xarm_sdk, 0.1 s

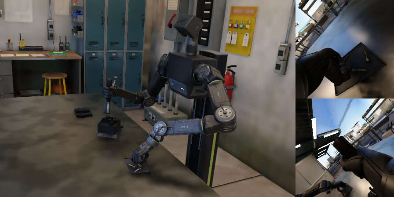R 475 -122 263, -25 97 6, 95 24 18, 0, tips 31 54 86, 16 29 61, 5 27 61, -7 24 58, -18 23 58. L 485 291 15, 0 0 -100, -100 9 0, 2, tips 15 -29 90, 16 -50 92, 6 -37 62, -8 -33 55, -18 -33 50. Base. Camera 1020 1390 699, -43 -86 -28, -90 43 6
right.set_servo_cartesian([474.7, -121.6, 262.9, 69.9, -79.2, -145.5])
right.set_gripper_position(0)
right.move_thumb(30.5, 54.2, 85.9)
right.move_index(16.4, 28.9, 61.1)
right.move_middle(4.6, 27.5, 61.0)
right.move_ring(-7.0, 23.6, 58.3)
right.move_little(-17.6, 22.9, 57.6)
left.set_servo_cartesian([485.0, 290.6, 15.0, 179.9, -0.1, -95.2])
left.set_gripper_position(16)
left.move_thumb(14.6, -29.1, 90.1)
left.move_index(15.6, -49.8, 91.7)
left.move_middle(5.6, -36.6, 62.0)
left.move_ring(-8.3, -33.4, 55.3)
left.move_little(-17.6, -33.2, 49.8)
base.move(0.0, 0.0, 0.0)

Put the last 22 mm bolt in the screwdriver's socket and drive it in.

right.set_servo_cartesian([474.5, -121.7, 263.4, 70.9, -79.3, -146.6])
right.move_thumb(28.2, 62.9, 80.1)
right.move_index(17.7, 38.0, 42.2)
right.move_middle(3.8, 38.5, 46.0)
right.move_ring(-8.4, 36.5, 42.3)
right.move_little(-18.9, 34.8, 37.5)
left.set_servo_cartesian([484.9, 291.1, 12.3, 179.8, 0.3, -90.2])
left.set_gripper_position(18)
left.move_index(15.6, -48.9, 91.7)
left.move_middle(5.6, -36.6, 62.1)
left.move_ring(-8.3, -33.4, 55.5)
left.move_little(-17.5, -33.2, 49.2)
